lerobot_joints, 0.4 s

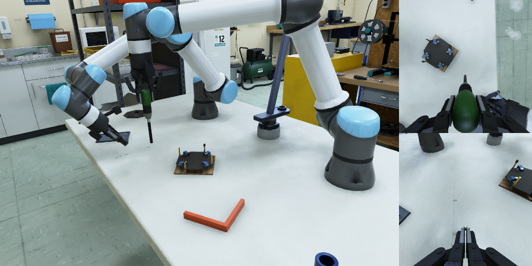R joints 7 42 71 73 86 6, 605 -203 839, -64 -1 -77, 0 100 -2, 2. L joints 35 26 69 95 90 120, 534 -80 1032, 0 0 -100, 100 -9 0, 36. Camera 917 860 1295, -50 -78 -38, -83 55 -5
{"right_j1.pos": 6.8, "right_j2.pos": 41.9, "right_j3.pos": 70.8, "right_j4.pos": 72.7, "right_j5.pos": 85.7, "right_j6.pos": 6.1, "right_grip.pos": 2, "left_j1.pos": 35.3, "left_j2.pos": 25.8, "left_j3.pos": 69.2, "left_j4.pos": 95.1, "left_j5.pos": 90.0, "left_j6.pos": 120.2, "left_grip.pos": 42}

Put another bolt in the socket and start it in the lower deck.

{"right_j1.pos": 2.8, "right_j2.pos": 45.2, "right_j3.pos": 69.0, "right_j4.pos": 66.3, "right_j5.pos": 66.5, "right_j6.pos": 19.7, "right_grip.pos": 0, "left_j1.pos": 35.3, "left_j2.pos": 25.8, "left_j3.pos": 69.1, "left_j4.pos": 95.0, "left_j5.pos": 90.0, "left_j6.pos": 120.2, "left_grip.pos": 31}
